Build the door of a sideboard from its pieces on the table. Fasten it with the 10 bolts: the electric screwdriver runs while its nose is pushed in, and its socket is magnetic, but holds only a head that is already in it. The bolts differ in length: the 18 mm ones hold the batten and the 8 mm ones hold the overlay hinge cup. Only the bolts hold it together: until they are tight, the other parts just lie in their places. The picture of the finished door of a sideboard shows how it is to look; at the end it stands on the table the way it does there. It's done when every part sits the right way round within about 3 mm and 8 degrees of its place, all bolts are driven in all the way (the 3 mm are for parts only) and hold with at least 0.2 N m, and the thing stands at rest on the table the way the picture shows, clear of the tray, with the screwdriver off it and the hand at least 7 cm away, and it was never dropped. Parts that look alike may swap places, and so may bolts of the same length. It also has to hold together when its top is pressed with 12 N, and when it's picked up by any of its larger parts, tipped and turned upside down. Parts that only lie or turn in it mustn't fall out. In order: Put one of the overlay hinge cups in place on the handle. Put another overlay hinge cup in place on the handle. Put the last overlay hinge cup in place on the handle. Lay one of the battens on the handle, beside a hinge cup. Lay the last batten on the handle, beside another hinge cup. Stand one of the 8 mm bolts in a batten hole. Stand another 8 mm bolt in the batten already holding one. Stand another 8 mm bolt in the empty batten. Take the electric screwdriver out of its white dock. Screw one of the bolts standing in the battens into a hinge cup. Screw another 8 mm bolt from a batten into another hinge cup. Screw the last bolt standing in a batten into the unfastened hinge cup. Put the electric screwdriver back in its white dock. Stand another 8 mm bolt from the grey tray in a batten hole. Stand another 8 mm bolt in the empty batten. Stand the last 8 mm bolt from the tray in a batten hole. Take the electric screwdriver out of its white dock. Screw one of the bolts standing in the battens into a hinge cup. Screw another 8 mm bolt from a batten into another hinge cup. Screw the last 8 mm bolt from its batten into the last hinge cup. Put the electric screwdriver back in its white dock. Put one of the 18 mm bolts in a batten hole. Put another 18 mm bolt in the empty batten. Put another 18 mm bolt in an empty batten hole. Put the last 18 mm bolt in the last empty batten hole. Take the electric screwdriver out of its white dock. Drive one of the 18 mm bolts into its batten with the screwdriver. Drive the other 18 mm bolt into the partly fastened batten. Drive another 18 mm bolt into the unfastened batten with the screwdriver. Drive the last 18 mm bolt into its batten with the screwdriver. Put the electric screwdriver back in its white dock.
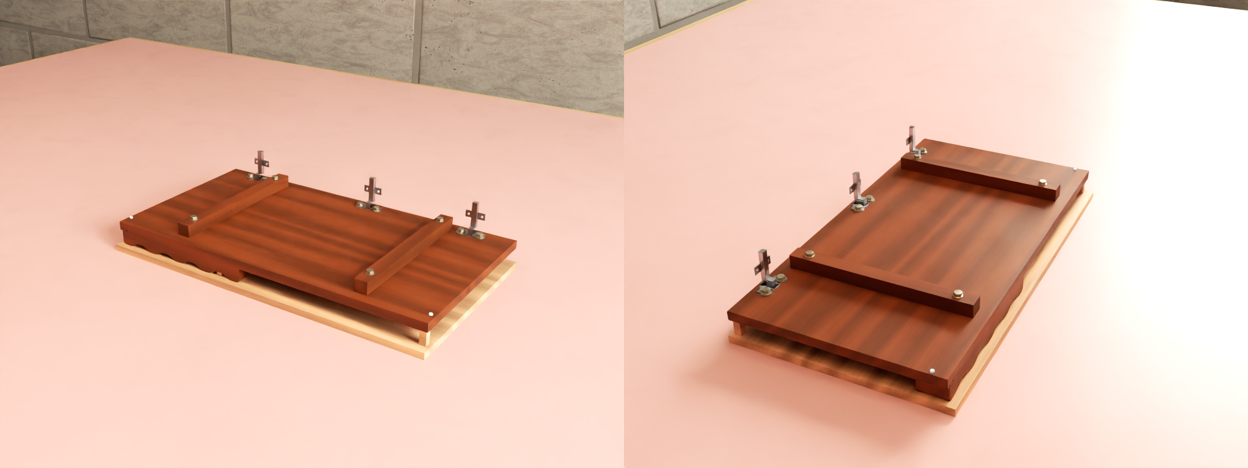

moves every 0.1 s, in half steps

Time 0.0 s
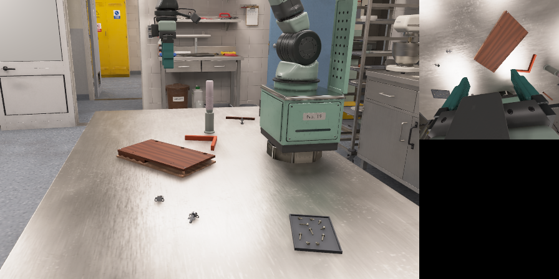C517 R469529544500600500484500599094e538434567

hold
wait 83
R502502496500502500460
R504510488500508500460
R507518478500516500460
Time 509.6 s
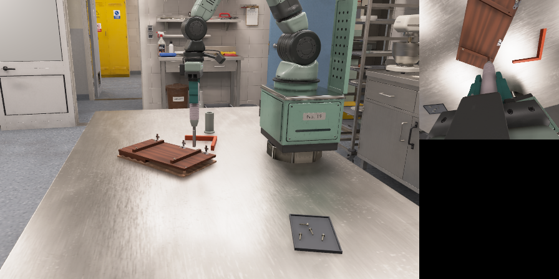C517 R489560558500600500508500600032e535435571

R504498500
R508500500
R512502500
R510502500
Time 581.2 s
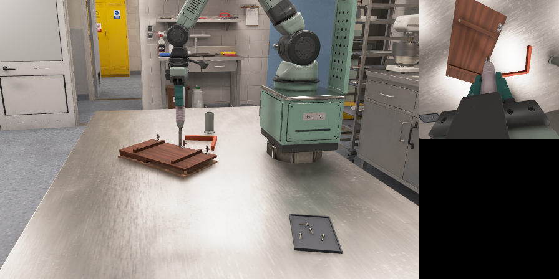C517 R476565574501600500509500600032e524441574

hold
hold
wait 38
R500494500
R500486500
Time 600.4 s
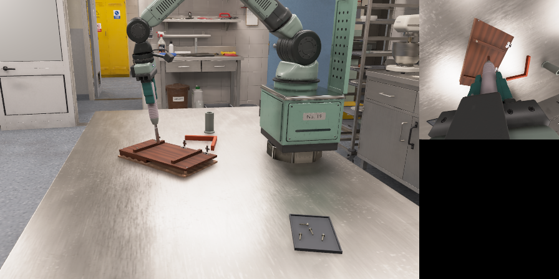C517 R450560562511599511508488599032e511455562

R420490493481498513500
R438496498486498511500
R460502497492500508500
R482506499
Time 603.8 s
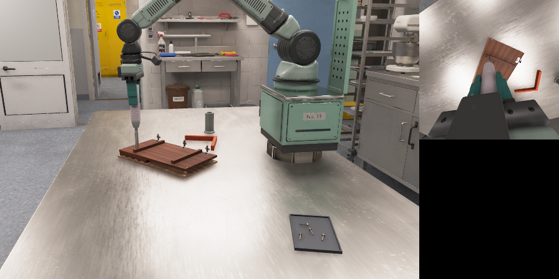C517 R439562560502600500508500600032e507460566

R500500500
R500500500
R500502500
R500498500
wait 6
R500500500
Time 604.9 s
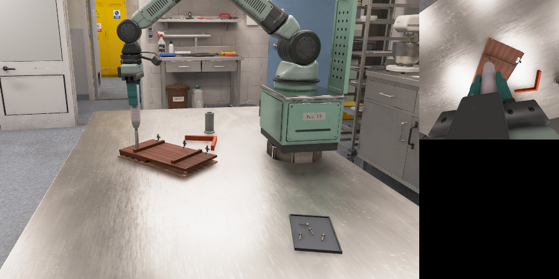C517 R439562560502600500508500600032e507460566

R500504502
R500506502
R500510502
hold
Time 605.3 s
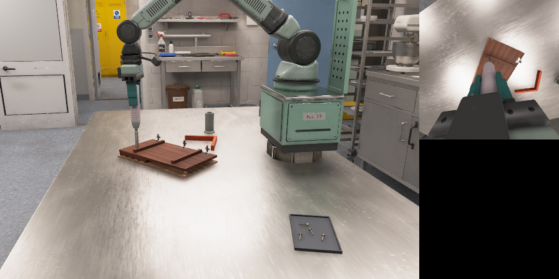C517 R439563560503600500508500600032e506460566

hold
hold
hold
R500502500
R500500500
hold
R500500500
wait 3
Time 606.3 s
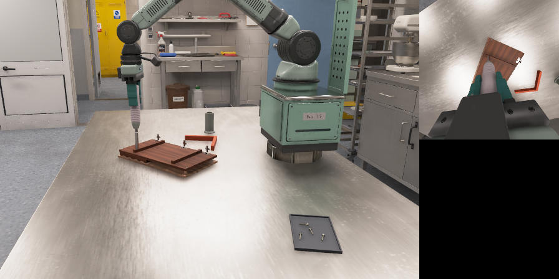C517 R439563560503600500508500600032e506460566

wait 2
R500492500
R500484500
R500476500
R500474500
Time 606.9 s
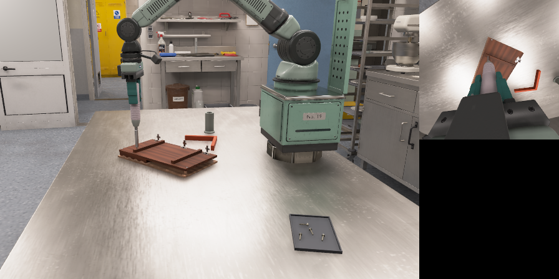C517 R439560560502600500508500600032e507459567

R500474500
R500476502
R507480516
R517484537
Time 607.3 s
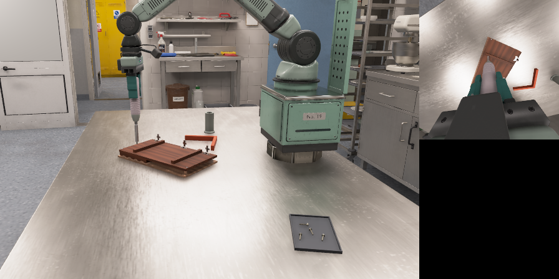C517 R440556561502600500508500600032e509457567

R530490559
R539494575
R545498588
R545500588
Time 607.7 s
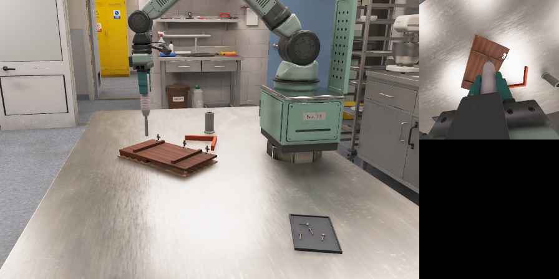C517 R447555576502600500508500600032e513451574

R539506577
R534512563
R521520539
R507522514
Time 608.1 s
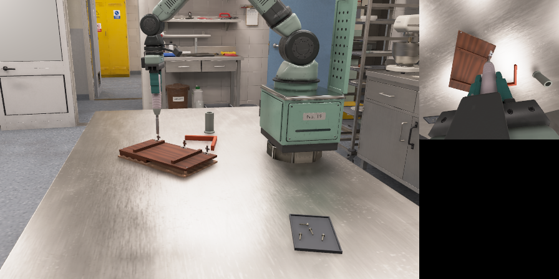C517 R454558589502600500508500600032e516448581

R500520500
R500514498
R500508498
hold
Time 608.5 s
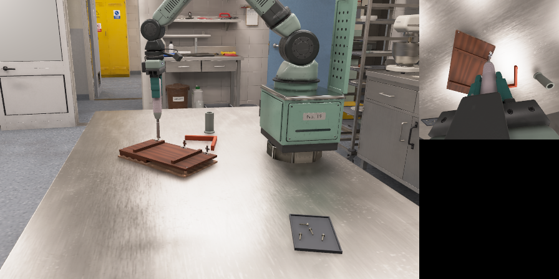C517 R454561589502600500508500600032e514450581

hold
hold
hold
hold
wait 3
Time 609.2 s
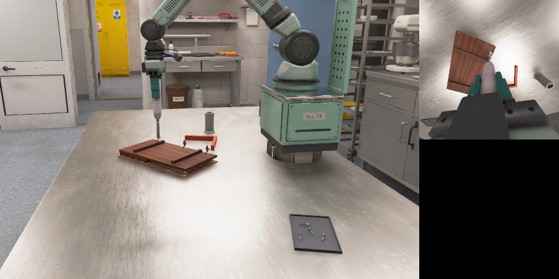C517 R454561589502600500508500600032e514450581

hold
hold
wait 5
R500502502
R502508502
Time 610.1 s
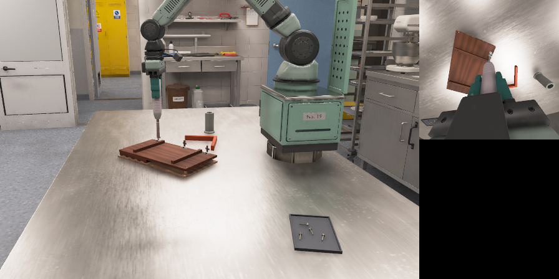C517 R454561589502600500508500600032e514450581

R502510502
R502508502
R500506502
R500504502
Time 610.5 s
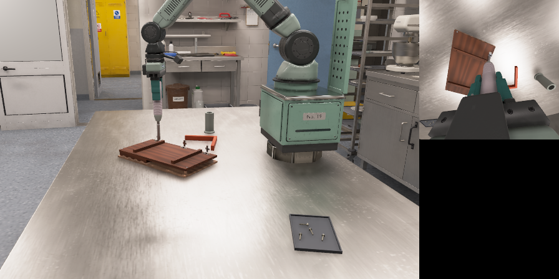C517 R454564589502600500508500600032e513450581

R500502500
R500502500
R500502500
R500502500
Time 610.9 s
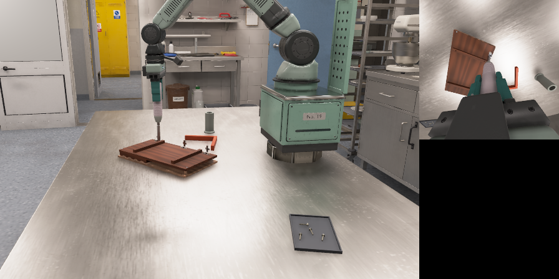C517 R454564589503600500508500600032e513451581

R500502500
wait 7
R500504500
R500506500
R500506500
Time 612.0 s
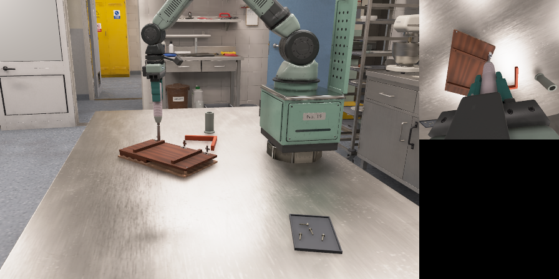C517 R454565589503600500508500600032e513451581

R500506500
hold
hold
R502506498
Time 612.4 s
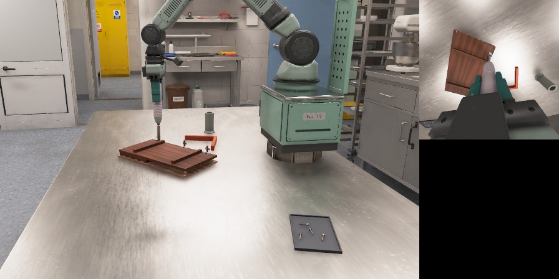C517 R454565589503600500508500600032e512451581

hold
R502504500
R502504502
R502506502
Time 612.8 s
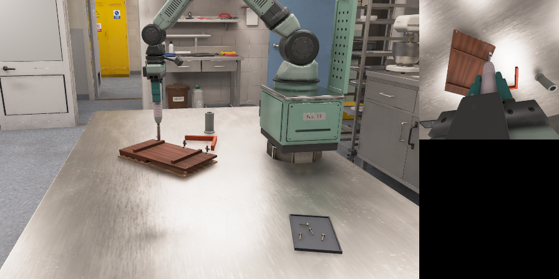C517 R454565589502600500508500600032e513451581

R500506502
R498506502
R498506502500500500500
R498506500
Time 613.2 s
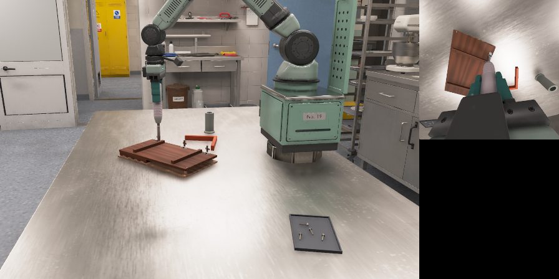C517 R454565589503600500508500600032e512451581

hold
hold
R502506500
hold
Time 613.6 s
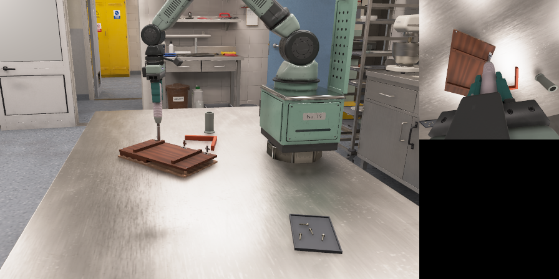C517 R454565589503600500508500600032e512452581

hold
hold
hold
R500506500
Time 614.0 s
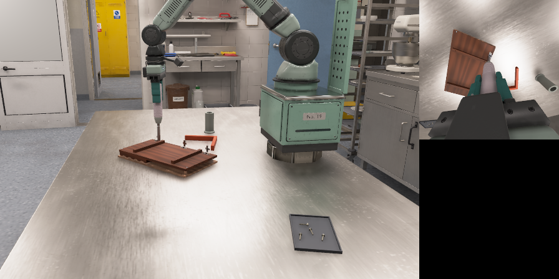C517 R454565589502600500508500600032e512451581

hold
hold
hold
R500506500
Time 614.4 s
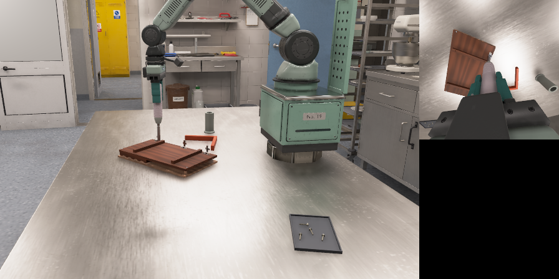C517 R454566589502600500508500600032e512451581

hold
hold
hold
hold
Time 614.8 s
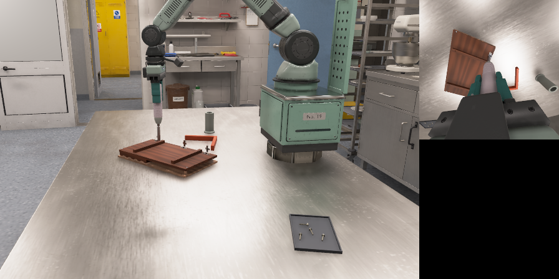C517 R454566589502600500508500600032e512451581

R500506500
hold
hold
hold
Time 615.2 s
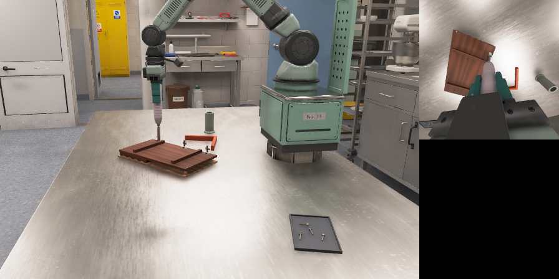C517 R454566589502600500508500600032e512452581

hold
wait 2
Re498502512
R500504500
R500500500
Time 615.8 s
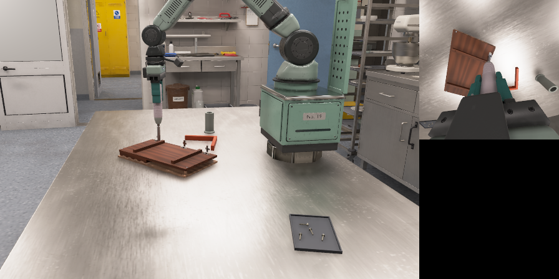C517 R454566589502600500508500600032e512451583

hold
hold
hold
R500506500
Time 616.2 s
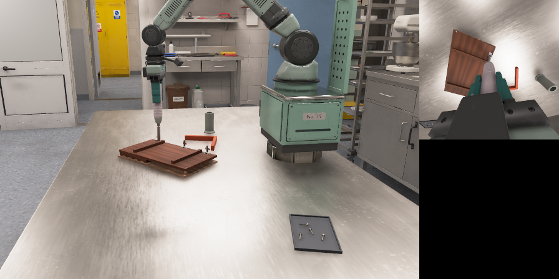C517 R454565589502600500508500600032e512451583

R498508500
hold
hold
R500504498
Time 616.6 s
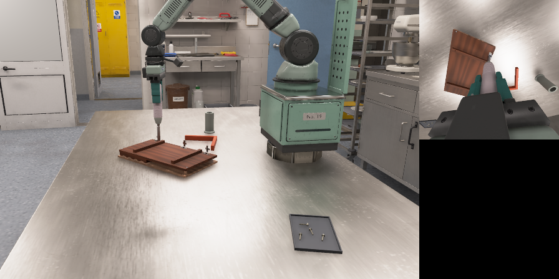C517 R454566589503600500508500600032e512452583

hold
R502506500
hold
hold
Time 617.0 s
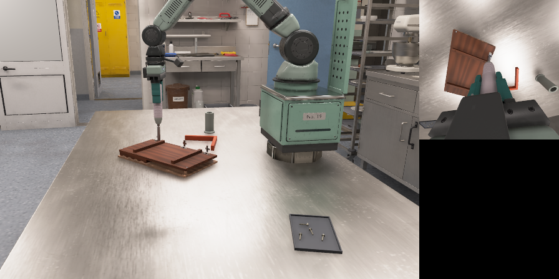C517 R454566589502600500508500600032e512451583

R498504500
hold
R500506500
hold
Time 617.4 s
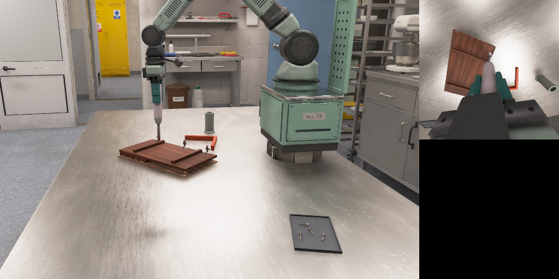C517 R454566589502600500508500600032e512452583

hold
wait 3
R500504500
R500500500
R498498498502500500500
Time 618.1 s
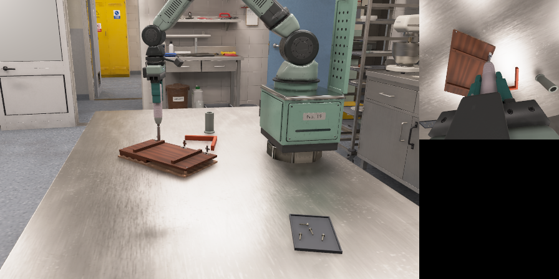C517 R454566589502600500508500600032e512451583

R494500492506500496500
R489502486512500492500
R483504477516500489500
R479506473521500485500
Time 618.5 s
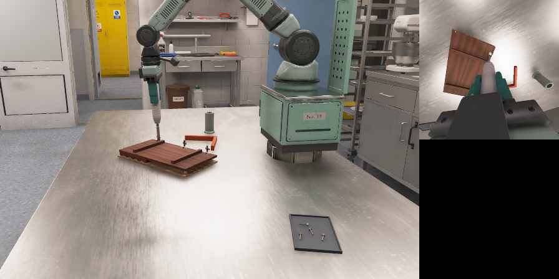C517 R452565587508599507508492599032e510454577

R477508469523500483500
R477510469523500485500
R479510471521500485500
R479512471521500485500
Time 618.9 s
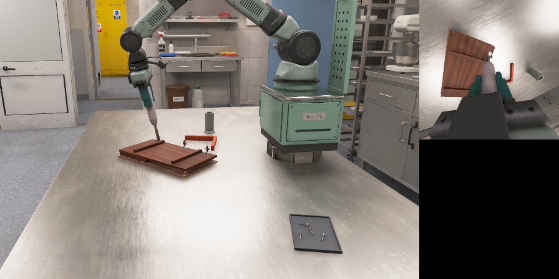C517 R447567580520595523506475597032e503464566

R483512477517500487500
R487508483512500490500
R492502492
R496498496
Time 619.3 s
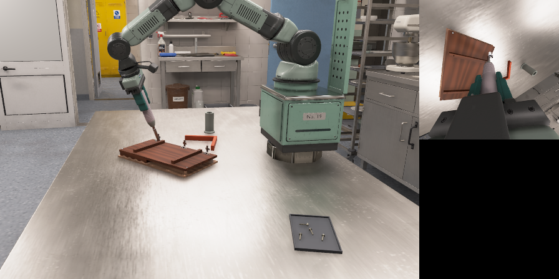C517 R445568577527591532504466594032e499473561

R498494498
hold
hold
R500496500
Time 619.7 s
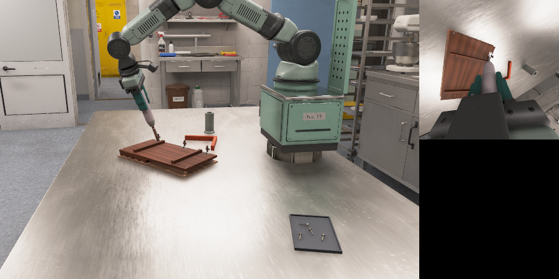C517 R444568577526591532504466594032e499472561

hold
hold
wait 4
R502492502
R504484506496500502500
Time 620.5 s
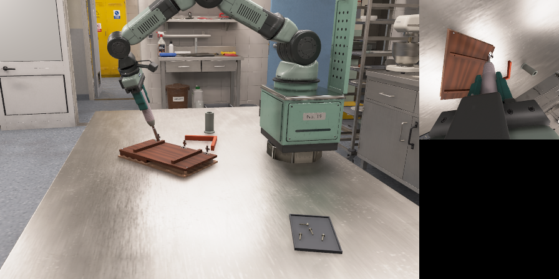C517 R445567577526591532504466594032e499472561

R509474514490500508500
R513466521486500511500
R511450514490500510500
R506438504
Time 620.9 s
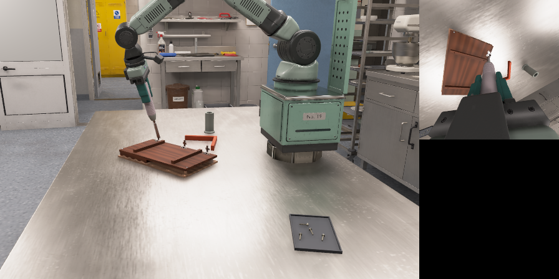C517 R447561580521595524505474596032e505462566

R502420502498500502500
R500408508496500502500
R502402512494500504500
R505406516492500508500
